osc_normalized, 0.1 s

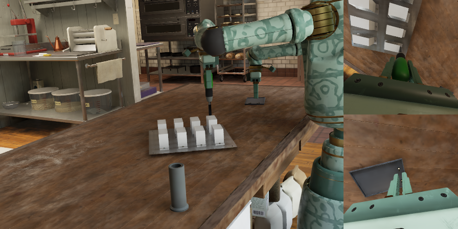R 473 -320 42, -4 14 -99, -29 95 14, 9. L 500 155 191, 0 0 -100, 57 -82 0, 34. Base. Camera -202 1546 476, 52 -82 -25, -85 -52 -7

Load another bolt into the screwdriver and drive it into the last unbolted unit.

[0.000, 0.000, 0.000, 0.000, 0.000, 0.000, 0.83, 0.000, 0.000, -0.006, 0.000, 0.000, 0.000, 0.98, 0.000, 0.000, 0.000]
